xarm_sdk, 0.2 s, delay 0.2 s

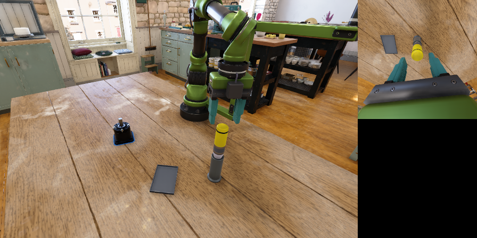R 244 368 241, 0 1 -100, -83 56 0, 58. Camera 601 621 494, -53 -67 -52, -79 61 1
arm.set_servo_cartesian([243.6, 367.7, 240.9, 179.8, 0.4, -124.0])
arm.set_gripper_position(523)

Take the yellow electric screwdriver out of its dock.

arm.set_servo_cartesian([243.5, 367.8, 224.7, 179.8, 0.4, -124.1])
